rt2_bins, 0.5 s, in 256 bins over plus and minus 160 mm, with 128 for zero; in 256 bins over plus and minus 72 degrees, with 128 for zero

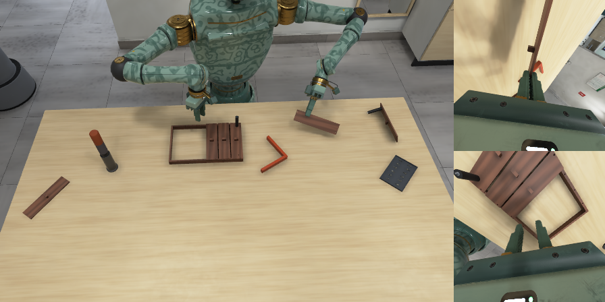R 443 -251 133, 8 -2 -100, 70 -71 7, 26. L 534 198 93, 56 -53 -63, 64 -22 74, 3. Base. Camera 1363 -399 1190, -55 16 -82, 29 96 -1

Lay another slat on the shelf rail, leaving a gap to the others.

0 138 213 143 122 120 150 194 127 82 183 86 170 128 255 128 128 128
